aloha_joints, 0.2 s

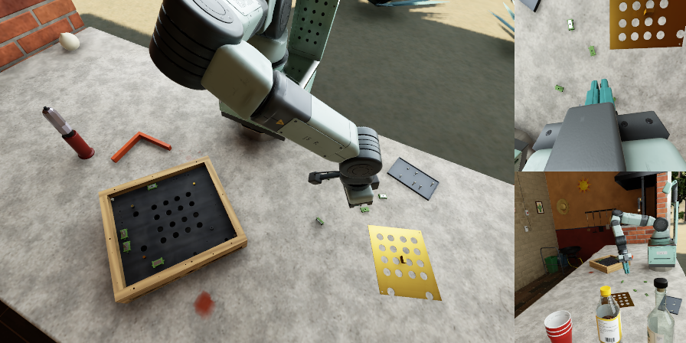R joints -4 72 64 114 -77 39 -11, 234 371 108, -19 31 -93, 87 50 -2, 6. Camera 604 231 644, -51 -19 -84, -44 89 6
[-0.066, 1.265, 1.121, 1.996, -1.349, 0.688, -0.195, 0.06]

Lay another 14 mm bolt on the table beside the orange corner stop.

[0.021, 1.193, 1.084, 2.059, -1.351, 0.680, -0.132, 0.00]
